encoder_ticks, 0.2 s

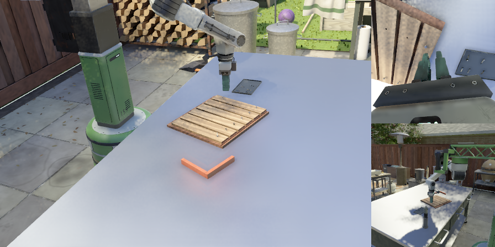R joints 61 100 -124 122 -102 60 -135, 642 -77 829, 0 -8 -100, -29 95 -7, 16. Torso joints 400. Base. Camera 1255 -1514 1559, -44 75 -50, 89 45 -10
2739,3188,635,3434,888,2728,515,16,400,0,0,2048

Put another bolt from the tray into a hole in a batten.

2624,3159,635,3295,1062,2859,491,11,397,0,0,2048
